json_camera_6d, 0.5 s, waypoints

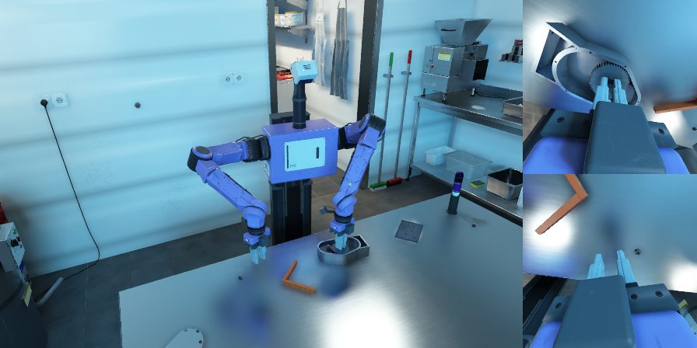R -10 322 1366, 6 90 43, -73 33 -60, 26. L 323 290 1444, 3 90 43, -77 29 -57, 11. Base. Camera 964, -5 -90 -43
{"right": {"position": [-0.010, 0.322, 1.366], "rotation": [0.679, 0.280, -0.679, -0.732, 0.329, -0.597], "gripper": 0.026}, "left": {"position": [0.323, 0.290, 1.444], "rotation": [0.642, 0.315, -0.699, -0.767, 0.294, -0.571], "gripper": 0.011}, "base": [0.000, 0.000, 0.000]}

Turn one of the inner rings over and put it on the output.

{"right": {"position": [-0.011, 0.322, 1.366], "rotation": [0.679, 0.281, -0.679, -0.732, 0.329, -0.596], "gripper": 0.026}, "left": {"position": [0.323, 0.292, 1.445], "rotation": [0.641, 0.316, -0.699, -0.767, 0.291, -0.572], "gripper": 0.000}, "base": [0.000, 0.000, 0.000]}
